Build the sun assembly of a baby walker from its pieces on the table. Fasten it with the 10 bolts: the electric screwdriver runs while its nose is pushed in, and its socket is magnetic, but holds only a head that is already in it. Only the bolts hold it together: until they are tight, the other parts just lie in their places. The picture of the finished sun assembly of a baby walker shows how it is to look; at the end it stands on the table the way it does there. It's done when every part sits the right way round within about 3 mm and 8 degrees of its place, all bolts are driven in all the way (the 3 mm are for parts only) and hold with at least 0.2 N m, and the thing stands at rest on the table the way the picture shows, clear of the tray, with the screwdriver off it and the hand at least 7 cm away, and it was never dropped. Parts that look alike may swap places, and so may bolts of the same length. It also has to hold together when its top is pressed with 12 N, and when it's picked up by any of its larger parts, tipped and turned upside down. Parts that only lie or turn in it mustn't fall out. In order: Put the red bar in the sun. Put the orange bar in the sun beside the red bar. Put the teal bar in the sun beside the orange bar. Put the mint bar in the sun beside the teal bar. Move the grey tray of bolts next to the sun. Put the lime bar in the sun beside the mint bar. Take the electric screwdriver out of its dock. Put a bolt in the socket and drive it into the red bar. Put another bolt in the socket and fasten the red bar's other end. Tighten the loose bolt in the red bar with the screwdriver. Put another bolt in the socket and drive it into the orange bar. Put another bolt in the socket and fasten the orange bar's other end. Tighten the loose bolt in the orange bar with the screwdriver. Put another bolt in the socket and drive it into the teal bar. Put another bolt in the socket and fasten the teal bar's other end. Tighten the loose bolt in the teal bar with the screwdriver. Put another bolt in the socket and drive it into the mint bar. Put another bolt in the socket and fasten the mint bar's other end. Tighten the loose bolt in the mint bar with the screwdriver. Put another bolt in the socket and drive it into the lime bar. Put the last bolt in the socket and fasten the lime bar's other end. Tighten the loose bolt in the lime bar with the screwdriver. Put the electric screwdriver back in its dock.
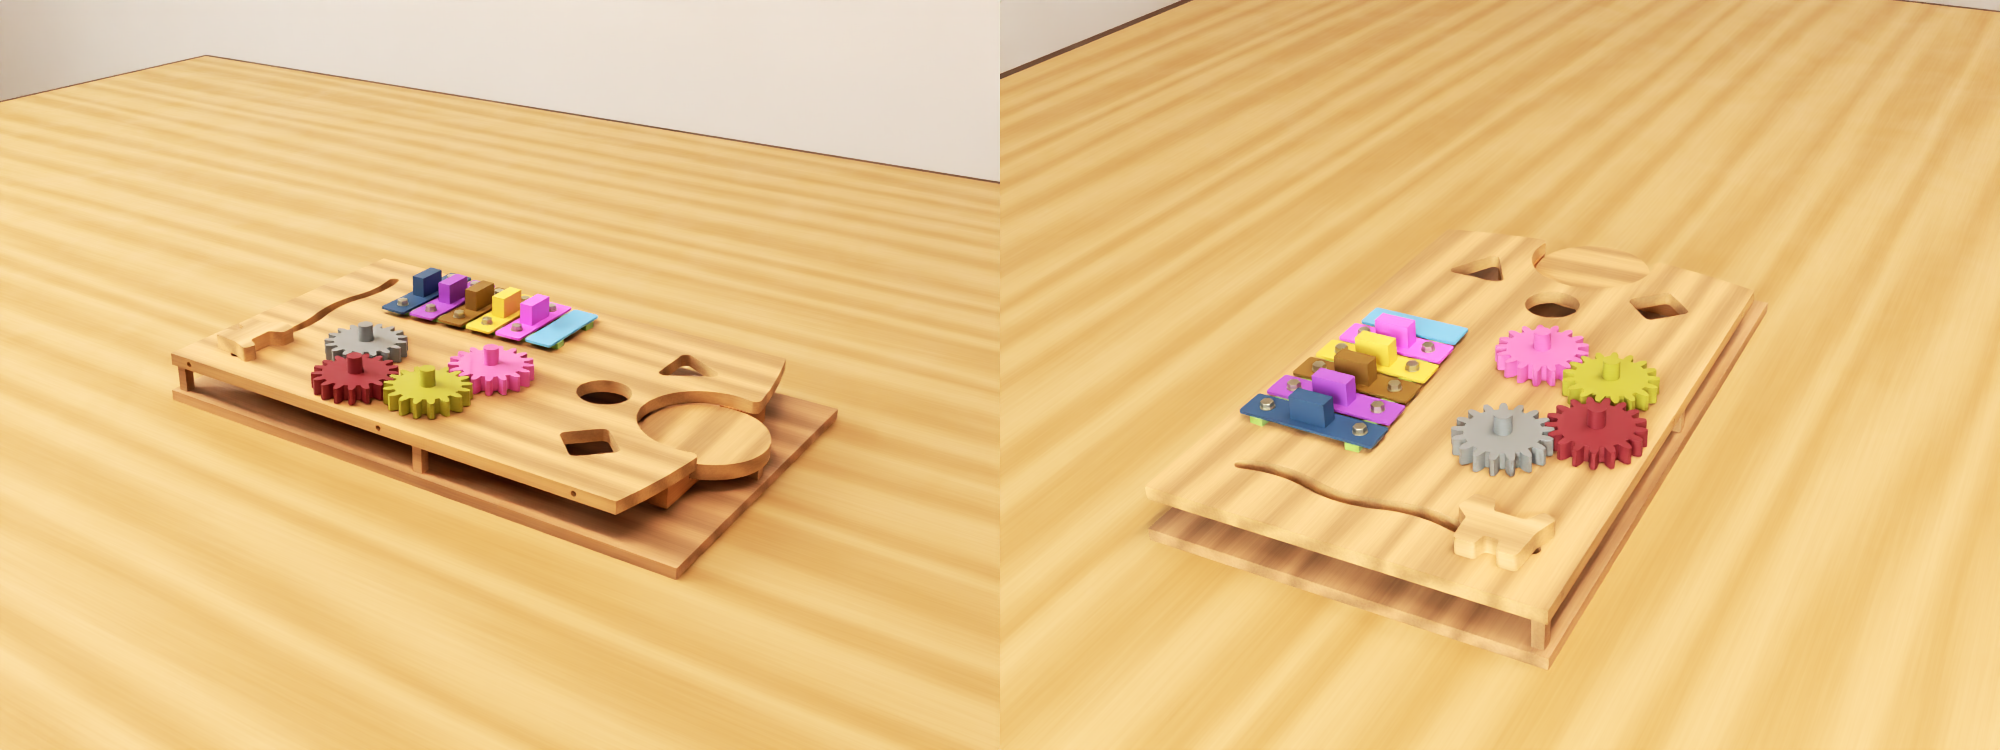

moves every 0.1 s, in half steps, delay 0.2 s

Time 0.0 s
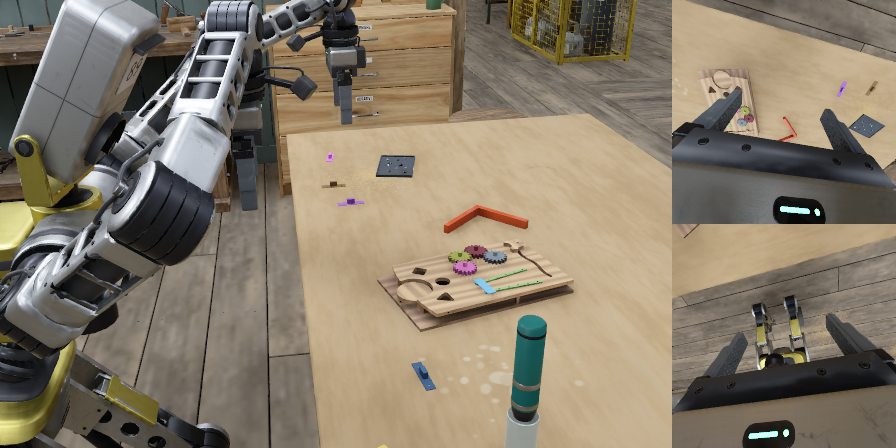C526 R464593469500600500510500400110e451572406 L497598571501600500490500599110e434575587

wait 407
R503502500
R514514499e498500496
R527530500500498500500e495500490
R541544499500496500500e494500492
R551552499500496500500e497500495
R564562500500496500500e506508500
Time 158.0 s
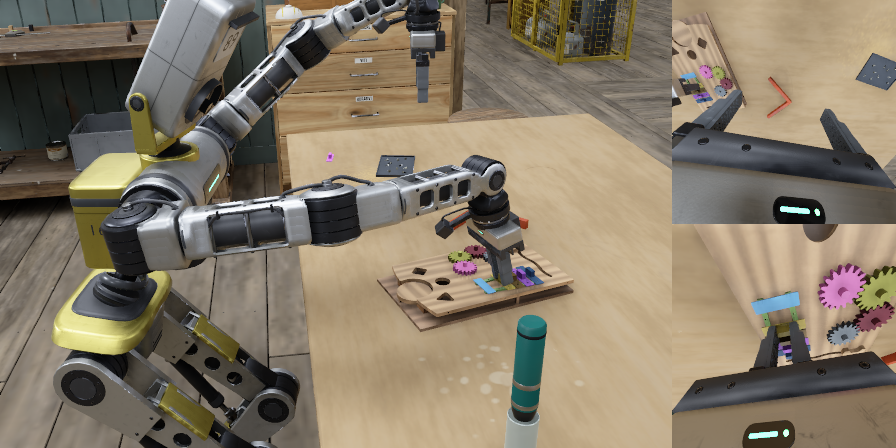C526 R567664523524597509465500594032e491609483 L537598602501600500507499600110e479576628

L465532543500466500500
L465540555500464500500
L469546566500462500500e457524564
L472548574499462502500
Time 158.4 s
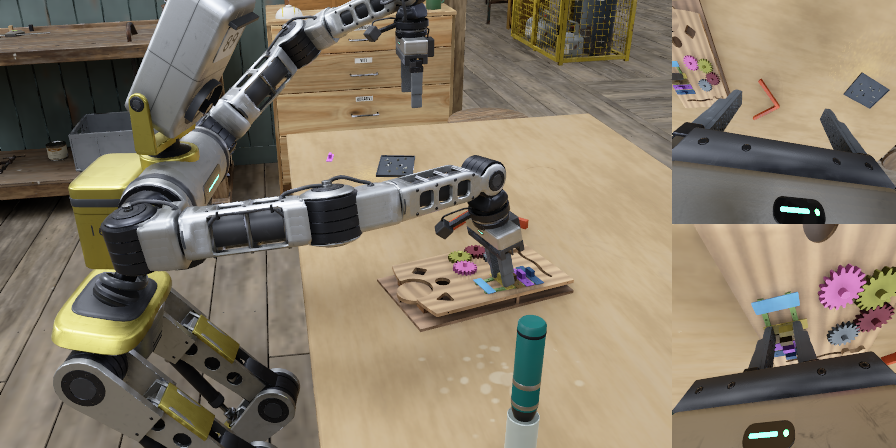C526 R567664523524597508465500594026e491610483 L530606612501600501481500598110e471579640

R500496500 L474548581499464502500
R497486500 L476550591500464500500
R493472496 L479550593500464500500
R490462494 L485554590500466500500
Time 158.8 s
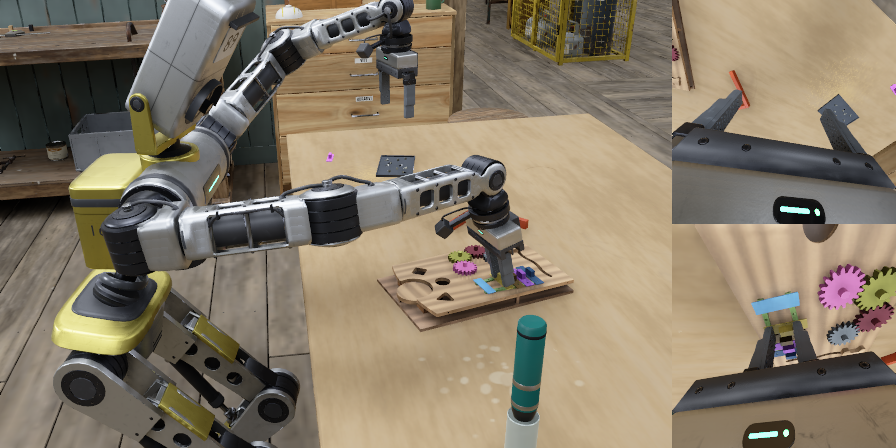C526 R566663523524597508465500594026e491609482 L525615628501600500458500591110e462587653

R486464482e494470473 L492556588502466501500e468536530
R482474469 L493556590502466501500
R483482461 L496556587500466500500
R485488466 L499560587500466500500
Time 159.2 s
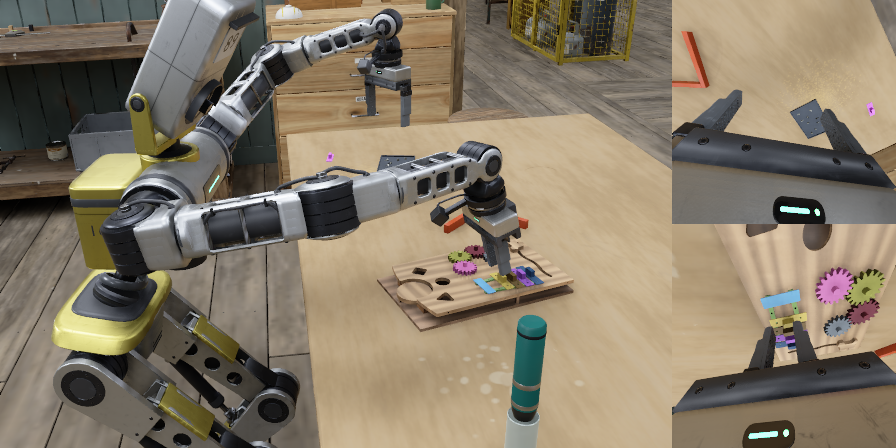C526 R563656519524597508465500594026e490603476 L522628648501600500435500576110e455596661

R487492473 L503562588500466500500
R490494478 L506562587500466500500
R492494482 L511562587500466500500
R493496486 L517562584503464500500
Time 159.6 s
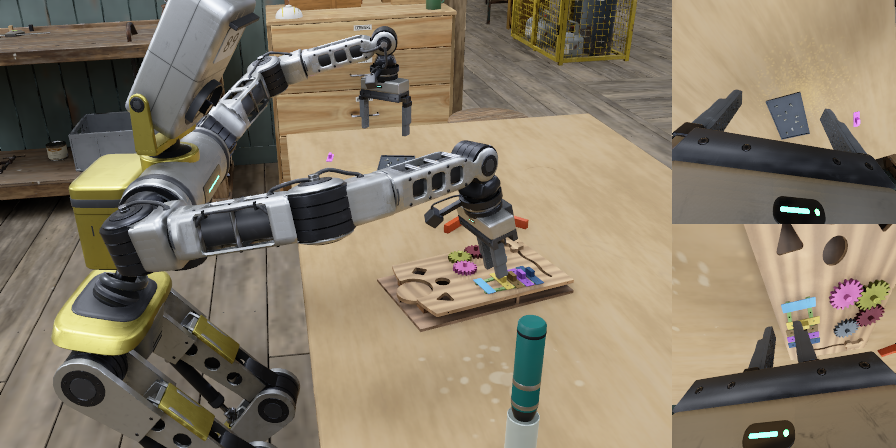C526 R560654512524597508465500594026e488601468 L523643670500600500416500554110e452602664

R497498492 L522560575503464500500
L527560569501464498500
L529556558501464498500
R500500500 L530548545501468498500
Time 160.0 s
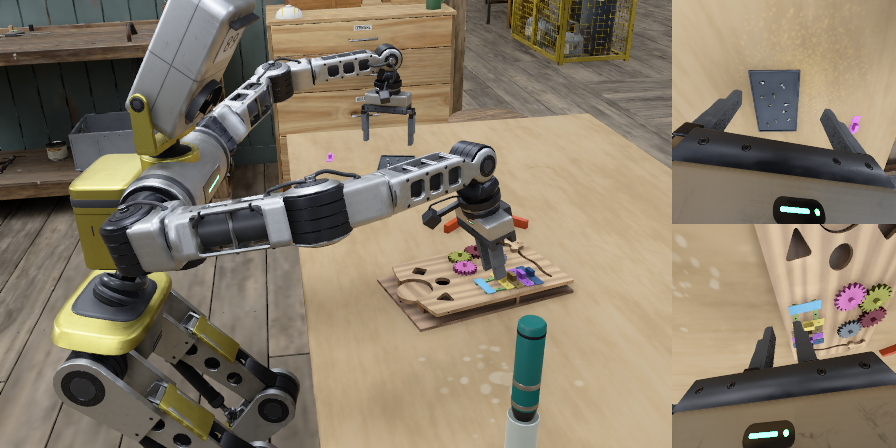C526 R560653511524597508465500594026e487601466 L526655685500600500405500532110e459605662

L524536527501478498500
L513526509
L506516500500498500500
L503510500
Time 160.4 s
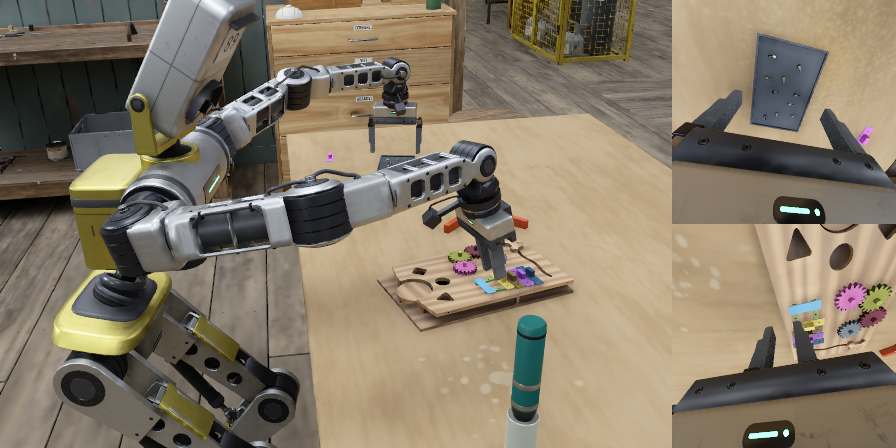C526 R560653511524597508465500594026e487601466 L531664692500600501401500515110e468608657

L501506498
L500504497
hold
hold
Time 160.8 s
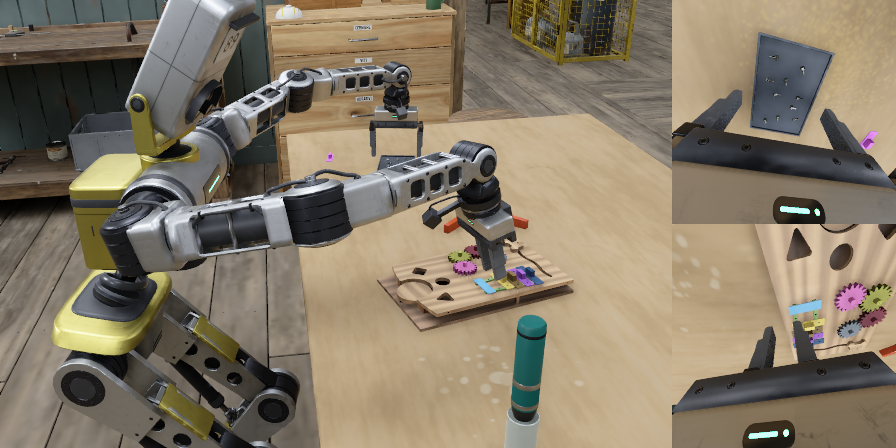C526 R560653511524597508465500594026e487601466 L531665692500600501401500515110e468609657

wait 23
L500504500
L499514502
L499526502
L500528500498500499500
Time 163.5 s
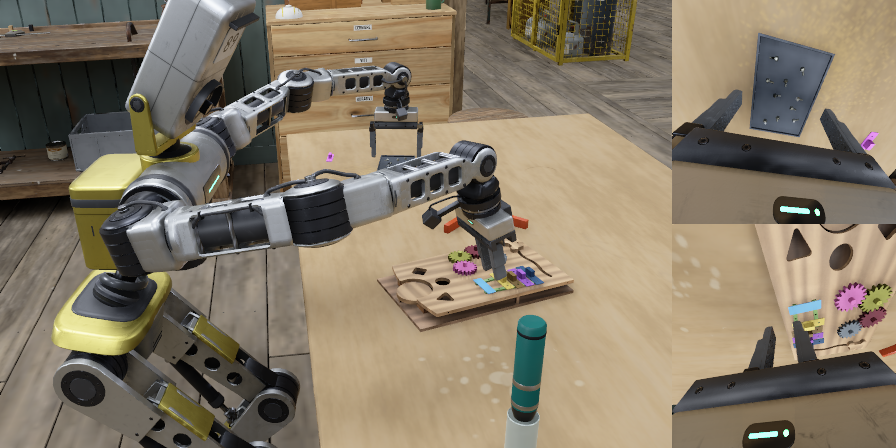C526 R560653511524597508465500594026e487601466 L531667692500600501401499515110e468609657

L500522500
L500514500
L501508498
L500506497
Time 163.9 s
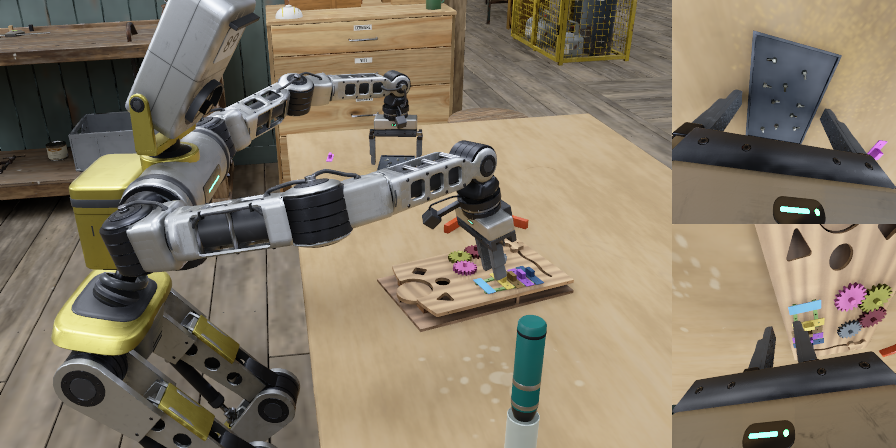C526 R560653511524597508465500594026e487601466 L531671692500600500401500515110e468611657

L500504500
hold
L500502500
hold
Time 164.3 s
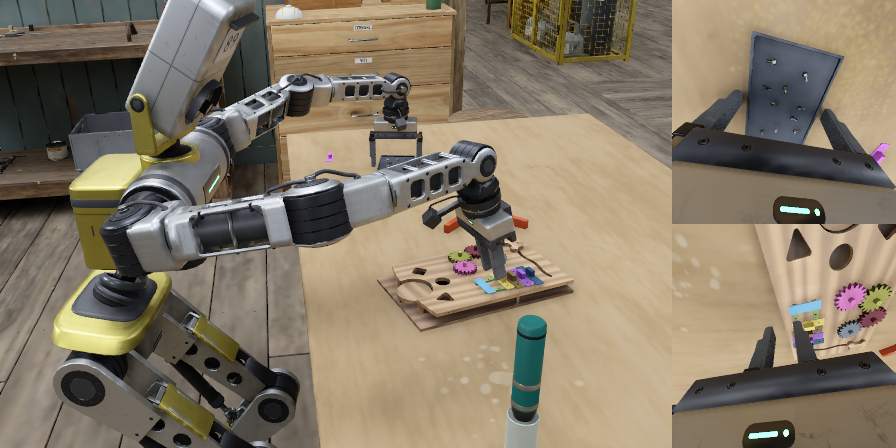C526 R560653511524597508465500594026e487601466 L531672692500600500401500515110e468612657

hold
L500500500500500500472
hold
hold
